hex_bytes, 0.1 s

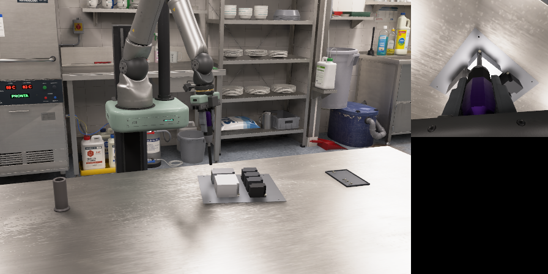R 15 397 1437, 10 99 -9, 63 0 77, 31. Base. Camera 595, 0 29 96, 100 -2 0

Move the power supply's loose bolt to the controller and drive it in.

800800800800800800CF8800800800
